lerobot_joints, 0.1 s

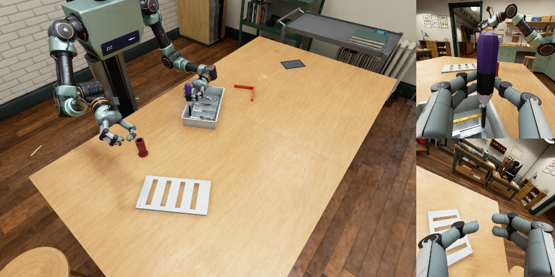R joints 27 29 105 15 -64 74, 701 -400 305, 92 -14 -36, 6 -87 49, 20, tips 0 -19 129, 12 18 131, -12 18 131. L joints 11 9 88 94 -78 9, 530 66 145, 22 -97 -4, -98 -22 0, 24, tips 0 21 145, 12 -20 146, -12 -20 146. Torso joints 652. Base. Camera 1257 -629 877, -45 52 -72, 76 65 -1
{"right_j1.pos": 27.4, "right_j2.pos": 28.9, "right_j3.pos": 105.1, "right_j4.pos": 15.2, "right_j5.pos": -63.5, "right_j6.pos": 73.9, "right_grip.pos": 15, "right_thumb_x.pos": 0.0, "right_thumb_y.pos": -19.1, "right_thumb_z.pos": 129.0, "right_index_x.pos": 11.5, "right_index_y.pos": 17.6, "right_index_z.pos": 130.8, "right_middle_x.pos": -11.5, "right_middle_y.pos": 17.5, "right_middle_z.pos": 130.8, "left_j1.pos": 11.2, "left_j2.pos": 8.8, "left_j3.pos": 87.7, "left_j4.pos": 94.2, "left_j5.pos": -78.5, "left_j6.pos": 9.2, "left_grip.pos": 19, "left_thumb_x.pos": 0.0, "left_thumb_y.pos": 20.9, "left_thumb_z.pos": 145.4, "left_index_x.pos": 11.5, "left_index_y.pos": -20.2, "left_index_z.pos": 146.1, "left_middle_x.pos": -11.5, "left_middle_y.pos": -20.2, "left_middle_z.pos": 146.1, "t1.pos": 651.9, "forward.pos": 0.0, "left.pos": 0.0, "turn_left.pos": 0.0}

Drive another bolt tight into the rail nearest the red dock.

{"right_j1.pos": 27.3, "right_j2.pos": 29.0, "right_j3.pos": 105.1, "right_j4.pos": 15.2, "right_j5.pos": -63.5, "right_j6.pos": 74.0, "right_grip.pos": 15, "right_thumb_x.pos": 0.0, "right_thumb_y.pos": -18.4, "right_thumb_z.pos": 129.0, "right_index_x.pos": 11.5, "right_index_y.pos": 17.2, "right_index_z.pos": 130.7, "right_middle_x.pos": -11.5, "right_middle_y.pos": 17.2, "right_middle_z.pos": 130.8, "left_j1.pos": 11.2, "left_j2.pos": 8.8, "left_j3.pos": 87.3, "left_j4.pos": 94.3, "left_j5.pos": -78.5, "left_j6.pos": 8.8, "left_grip.pos": 7, "left_thumb_x.pos": 0.0, "left_thumb_y.pos": -1.3, "left_thumb_z.pos": 136.3, "left_index_x.pos": 11.5, "left_index_y.pos": -0.6, "left_index_z.pos": 138.3, "left_middle_x.pos": -11.5, "left_middle_y.pos": -2.3, "left_middle_z.pos": 139.5, "t1.pos": 652.0, "forward.pos": 0.1, "left.pos": 0.2, "turn_left.pos": 0.0}
